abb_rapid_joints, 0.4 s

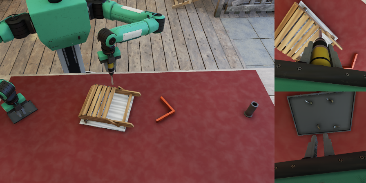R joints 89 74 -103 120 -97 78 -158, 463 -382 46, -1 1 -100, -40 91 1, 15. L joints 93 39 -76 110 -82 104 -109, 523 152 243, 0 0 -100, 3 100 0, 34. Torso joints 540. Base. Camera 1401 -94 1136, -58 27 -77, 41 91 1
T_ROB_R: MoveAbsJ [89.4,74.4,-103.2,119.8,-96.9,77.9,-157.9], vmax, fine, tool0;
T_ROB_R: g_MoveTo 15.1;
T_ROB_L: MoveAbsJ [92.7,39.1,-75.9,110.2,-82.4,104.1,-109.5], vmax, fine, tool0;
T_ROB_L: g_MoveTo 33.6;
Set_torso [540.2];
Set_base [0.0,0.0,0.0];

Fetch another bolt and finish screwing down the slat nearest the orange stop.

T_ROB_R: MoveAbsJ [88.8,74.5,-103.6,119.6,-97.8,77.3,-158.3], vmax, fine, tool0;
T_ROB_L: MoveAbsJ [92.8,39.1,-75.8,110.2,-82.3,104.2,-109.4], vmax, fine, tool0;
T_ROB_L: g_MoveTo 0.3;
Set_base [-0.1,-0.1,0.0];
